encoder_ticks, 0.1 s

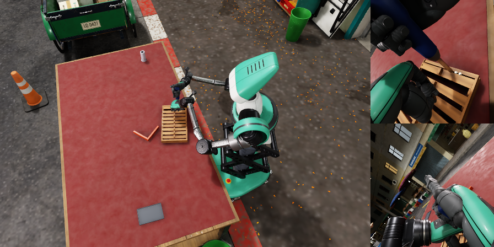R joints 13 32 6 102 121 -63 15, 481 -173 220, -22 97 9, 97 22 6, 0, tips 67 94 80, 22 44 81, 5 38 77, -12 36 71, -29 43 74. L joints 63 2 -68 88 27 -77 40, 493 -166 62, -1 0 -100, -84 54 1, 0, tips 21 -44 80, 17 -47 124, 6 -43 74, -9 -40 66, -23 -39 60. Torso joints 204. Base. Camera 374 983 1579, 3 -56 -83, -100 -3 -2
2193,2407,2114,3213,3429,1326,2223,0,67,94,80,22,44,81,5,38,77,-12,36,71,-29,43,74,2761,2070,1278,3050,2355,1173,2506,0,21,-44,80,17,-47,124,6,-43,74,-9,-40,66,-23,-39,60,204,0,0,2048

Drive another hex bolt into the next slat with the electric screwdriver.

2193,2407,2115,3213,3430,1326,2224,0,65,96,80,22,45,77,5,40,70,-12,37,66,-29,44,73,2761,2070,1278,3050,2355,1173,2507,0,21,-45,81,17,-49,124,6,-43,74,-9,-40,66,-23,-39,60,204,0,0,2048
